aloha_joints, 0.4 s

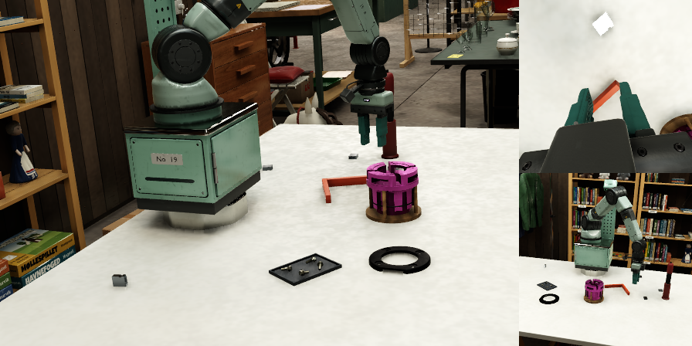R joints -38 49 14 106 -22 28 -8, 311 328 100, 0 1 -100, 97 -24 0, 36. Camera 847 -1475 603, -41 86 -29, 91 40 -8
[-0.668, 0.854, 0.245, 1.846, -0.389, 0.483, -0.147, 0.38]

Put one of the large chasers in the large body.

[-0.558, 1.018, 0.345, 1.719, -0.543, 0.442, -0.478, 0.38]
